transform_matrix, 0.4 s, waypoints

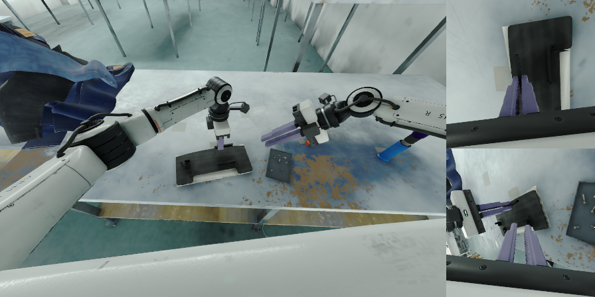R 453 -194 156, 19 69 -69, -41 -59 -70, 16. L 524 -36 56, 0 0 -100, -99 -10 0, 6. Base. Head -6 54. Camera 143 -8 561, 59 -6 -81, -10 -99 0
right matrix: 0.893 -0.410 0.185 0.453 -0.414 -0.588 0.695 -0.194 -0.176 -0.697 -0.695 0.156; gripper: 0.016
left matrix: 0.102 -0.995 -0.004 0.524 -0.995 -0.102 -0.003 -0.036 0.003 0.004 -1.000 0.056; gripper: 0.006
base: 0.000 0.000 0.000
head: -0.105 0.942

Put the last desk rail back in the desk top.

right matrix: 0.893 -0.410 0.186 0.453 -0.415 -0.589 0.694 -0.194 -0.176 -0.697 -0.696 0.156
left matrix: 0.102 -0.995 -0.004 0.523 -0.995 -0.102 -0.003 -0.035 0.003 0.004 -1.000 0.041; gripper: 0.000
